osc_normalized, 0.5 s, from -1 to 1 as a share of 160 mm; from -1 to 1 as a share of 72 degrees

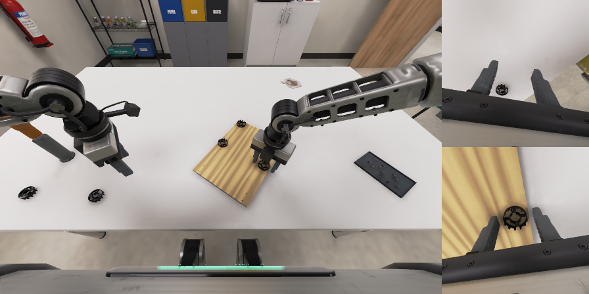R 379 -149 21, 0 0 -100, -58 -81 0, 56. L 330 261 112, 0 0 -100, -86 -50 0, 56. Base. Head 0 52. Camera 115 0 454, 62 0 -79, 0 -100 0

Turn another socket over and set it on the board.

[0.037, -0.052, 0.249, 0.000, 0.000, 0.000, -0.03, 0.150, 0.374, -0.027, 0.000, 0.001, 0.283, -0.02, 0.000, 0.000, 0.000, 0.000, 0.000]
